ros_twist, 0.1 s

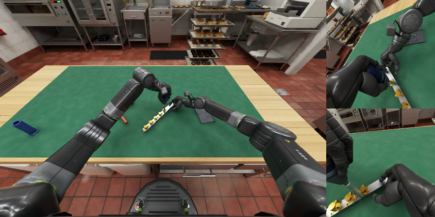R 599 -54 28, -12 72 -69, 99 11 -6, 23, tips 15 20 125, 15 72 125, 7 43 74, -10 40 66, -21 39 60. L 559 -9 141, 1 -2 -100, -71 71 -2, 20, tips 18 -28 124, 24 -63 125, 6 -63 125, -10 -43 56, -21 -41 51. Base. Head 0 46. Camera 103 -1 591, 65 0 -76, 0 -100 0

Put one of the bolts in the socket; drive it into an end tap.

right_twist: {linear: {x: 0.000, y: 0.000, z: 0.000}, angular: {x: 0.00, y: 0.00, z: 0.00}}
right_gripper: {position: 0.029}
right_thumb: {thumb_x: 0.000, thumb_y: 0.000, thumb_z: 0.000}
right_index: {index_x: 0.000, index_y: 0.000, index_z: 0.000}
right_middle: {middle_x: 0.000, middle_y: 0.000, middle_z: 0.000}
right_ring: {ring_x: 0.000, ring_y: 0.000, ring_z: 0.000}
right_little: {little_x: 0.000, little_y: 0.000, little_z: 0.000}
left_twist: {linear: {x: -0.010, y: 0.001, z: 0.008}, angular: {x: 0.00, y: 0.00, z: 0.00}}
left_gripper: {position: 0.005}
left_thumb: {thumb_x: -0.001, thumb_y: 0.019, thumb_z: 0.010}
left_index: {index_x: 0.000, index_y: 0.000, index_z: 0.011}
left_middle: {middle_x: 0.010, middle_y: -0.016, middle_z: 0.003}
left_ring: {ring_x: 0.000, ring_y: 0.000, ring_z: 0.000}
left_little: {little_x: 0.000, little_y: 0.000, little_z: 0.000}
cmd_vel: {linear: {x: 0.000, y: 0.000}, angular: {z: 0.00}}
head: {pan: 0.00, tilt: 0.00}
